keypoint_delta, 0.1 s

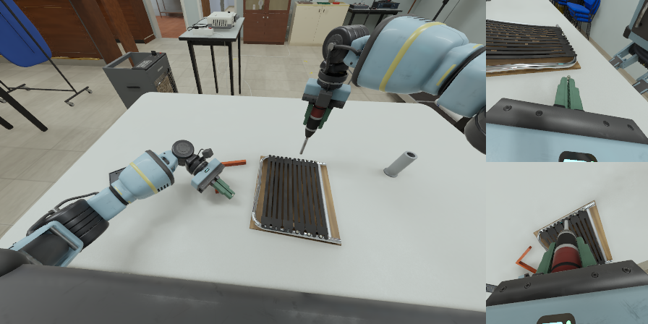R 228 317 437, -2 100 -3, 91 1 -42, 37. L -43 479 266, 76 40 -52, -56 -1 -83, 2. Base. Head 5 50. Camera 526, 0 76 65, 100 0 0

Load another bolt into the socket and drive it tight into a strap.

R487483491511500494489500506 L500500500502500503497499496 B500500500
